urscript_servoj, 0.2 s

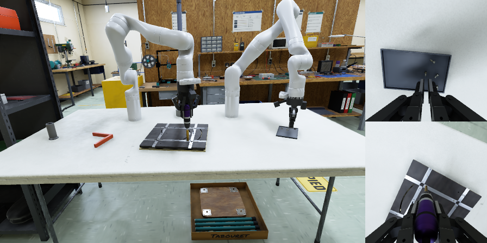R joints 13 53 -59 75 45 76 128, 481 31 162, 1 0 -100, 34 -94 0, 31. L joints -65 41 -36 116 41 36 115, 359 582 47, 1 0 -100, -91 40 -1, 8. Camera 1373 41 430, -94 -3 -33, -2 100 -4
servoj([0.2301, 0.9282, -1.0292, 1.3073, 0.7925, 1.3181, 2.2320]) # right
rq_move(163) # right
servoj([-1.1396, 0.7133, -0.6293, 2.0252, 0.7145, 0.6279, 2.0135]) # left
rq_move(232) # left

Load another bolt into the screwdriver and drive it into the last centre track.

servoj([0.2303, 0.9359, -1.0251, 1.3094, 0.7934, 1.3171, 2.2306]) # right
rq_move(192) # right
rq_move(229) # left
